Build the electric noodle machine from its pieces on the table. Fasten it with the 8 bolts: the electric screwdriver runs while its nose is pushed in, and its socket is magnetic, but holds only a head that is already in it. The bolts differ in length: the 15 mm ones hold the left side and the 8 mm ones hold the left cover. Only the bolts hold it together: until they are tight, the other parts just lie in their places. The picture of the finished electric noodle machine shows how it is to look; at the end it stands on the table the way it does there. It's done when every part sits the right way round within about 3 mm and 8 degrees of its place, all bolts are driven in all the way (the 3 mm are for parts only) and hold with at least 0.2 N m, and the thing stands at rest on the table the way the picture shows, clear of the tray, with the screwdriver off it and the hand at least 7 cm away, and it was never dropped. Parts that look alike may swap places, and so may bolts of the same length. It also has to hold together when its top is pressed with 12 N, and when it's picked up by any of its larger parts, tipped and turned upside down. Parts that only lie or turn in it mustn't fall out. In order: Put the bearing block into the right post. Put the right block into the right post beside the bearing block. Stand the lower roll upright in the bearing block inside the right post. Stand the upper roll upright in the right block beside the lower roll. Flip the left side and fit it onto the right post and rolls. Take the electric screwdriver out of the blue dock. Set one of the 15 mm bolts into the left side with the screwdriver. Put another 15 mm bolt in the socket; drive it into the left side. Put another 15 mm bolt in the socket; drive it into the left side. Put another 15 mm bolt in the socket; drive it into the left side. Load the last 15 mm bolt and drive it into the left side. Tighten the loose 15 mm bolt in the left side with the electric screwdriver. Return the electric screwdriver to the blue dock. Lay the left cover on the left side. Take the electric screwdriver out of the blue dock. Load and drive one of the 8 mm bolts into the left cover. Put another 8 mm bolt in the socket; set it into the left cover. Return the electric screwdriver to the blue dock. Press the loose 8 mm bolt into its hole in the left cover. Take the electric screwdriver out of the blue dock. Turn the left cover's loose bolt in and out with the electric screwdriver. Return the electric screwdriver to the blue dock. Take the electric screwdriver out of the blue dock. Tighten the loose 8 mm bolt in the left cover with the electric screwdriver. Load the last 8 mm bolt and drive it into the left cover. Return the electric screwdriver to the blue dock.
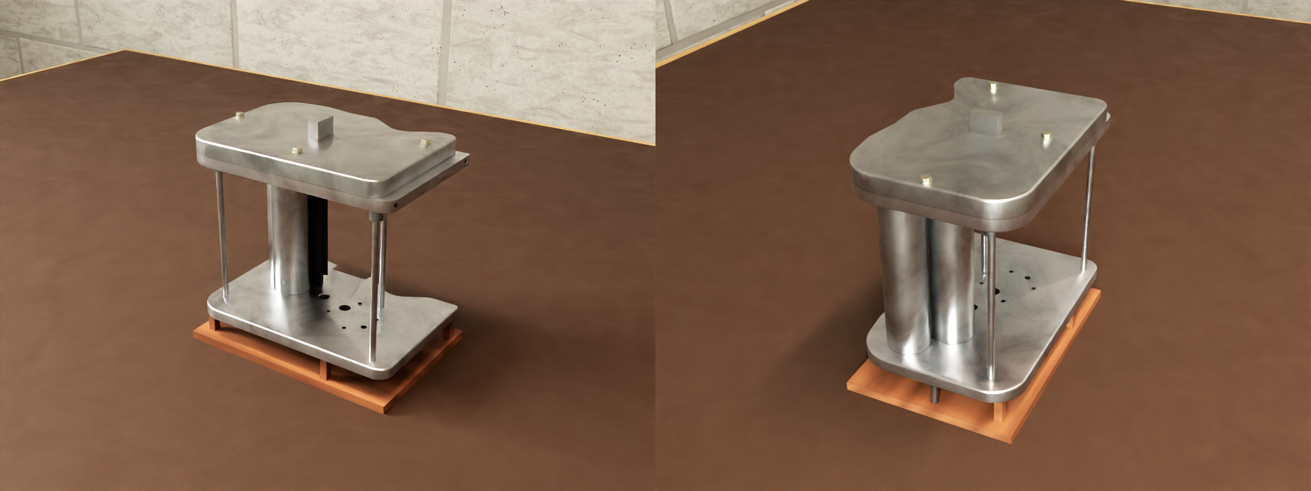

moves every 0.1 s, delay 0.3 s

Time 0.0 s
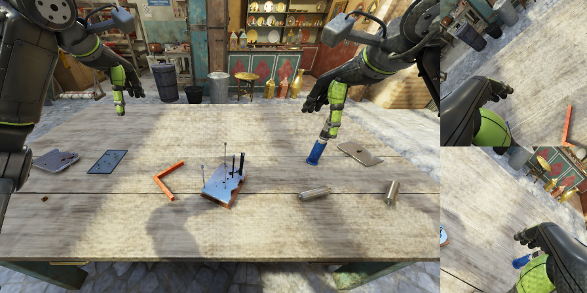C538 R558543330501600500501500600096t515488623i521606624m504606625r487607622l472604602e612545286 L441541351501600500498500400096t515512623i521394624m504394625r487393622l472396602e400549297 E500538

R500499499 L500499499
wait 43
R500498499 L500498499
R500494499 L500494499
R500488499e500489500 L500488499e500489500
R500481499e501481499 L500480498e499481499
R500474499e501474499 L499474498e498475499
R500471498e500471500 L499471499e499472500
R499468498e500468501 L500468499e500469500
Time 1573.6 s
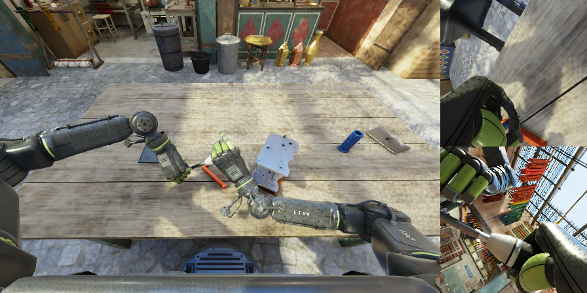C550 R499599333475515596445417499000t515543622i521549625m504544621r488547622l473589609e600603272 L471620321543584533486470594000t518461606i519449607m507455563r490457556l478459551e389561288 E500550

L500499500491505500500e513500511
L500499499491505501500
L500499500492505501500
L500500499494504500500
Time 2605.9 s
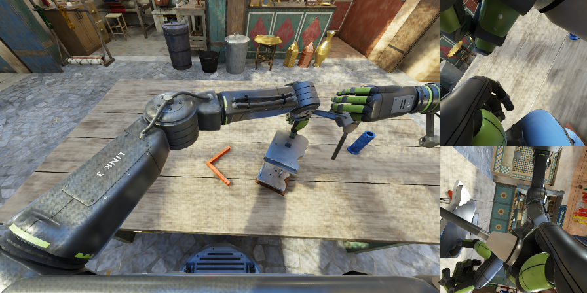C550 R579566340445547570417484446000t515542623i521549625m504545622r488547622l473550609e630567253 L567599352503600503440504420011t518472606i518434608m506457574r490460566l478460559e477549309 E500550

hold
hold
Rl501498499
hold
hold
Rl501500500 L495500506
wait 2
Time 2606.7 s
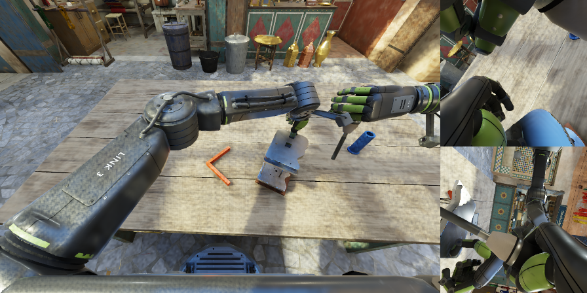C550 R579566340445547570417484446000t515542623i521549625m504545622r488547622l472549609e630567253 L567599352503600503440504420011t518472606i518434608m506457574r490460566l478460559e477549309 E500550

hold
hold
Lt502499500
Lt503500500
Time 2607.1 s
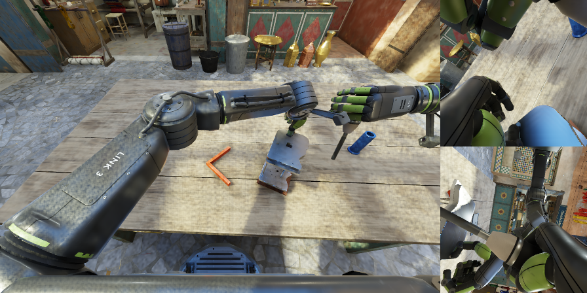C550 R577567338446547570417484447000t515542623i521549625m504545622r488547622l473549609e628568251 L565601352503600503440504420009t513470606i518434608m506457574r490460566l478460559e475551309 E500550

L500498497t504501501
Lt504502501
Lt504503502
Lt505503502
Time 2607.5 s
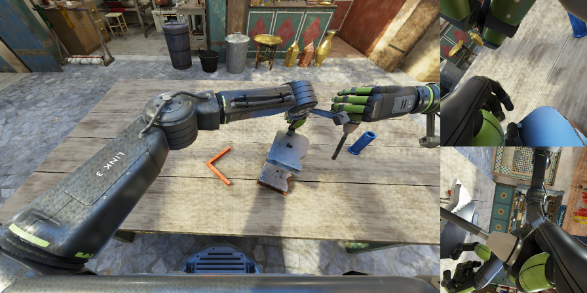C550 R577567338446547570417484447000t515542623i521549625m504545622r488547622l473549609e628568250 L565601352503600503440504420007t514468605i518434608m506457574r490460566l478460559e475551308 E500550

Lt505503502
Lt505503502
Lt505503502
Lt505503502
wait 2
Rl499500500
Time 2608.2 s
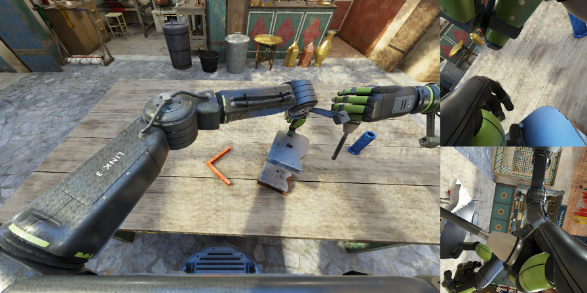C550 R577567338446547570417484447000t515542623i521549625m504545622r488547622l473549609e628568250 L565601352503600503440504420011t516472606i518434608m506457574r490460566l478460559e475551308 E500550

Lt505501502
hold
Rl502499500
hold
Lt506501501
Lt506500501
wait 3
Lt505499500
hold
Rl500499500
hold
hold
Rl502498499 Lt505499500
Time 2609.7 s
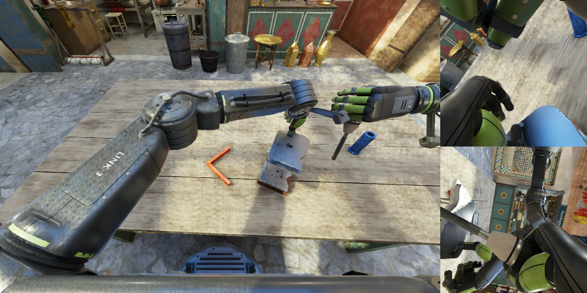C550 R577567338446547570417484447000t516542623i521549625m504545622r488547622l472549609e628568250 L565601352503600503440504420012t517472606i518434608m506457574r490460566l478460559e475551308 E500550

hold
hold
Rl501500500 Lt505499500
hold
hold
hold
Lt504499500
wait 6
Lt503499501
hold
hold
hold
hold
hold
